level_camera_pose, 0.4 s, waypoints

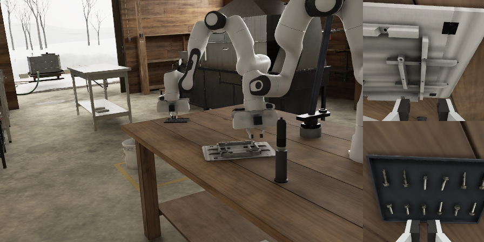R -78 489 2091, 0 100 0, 99 0 -17, 9. L 305 454 1480, 1 95 -30, 100 1 7, 33. Camera 523, -2 24 97, 100 6 0
R480622773500600500599500483009 L576613620501595470600501507033

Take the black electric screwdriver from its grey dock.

L577593594501598478586510550056
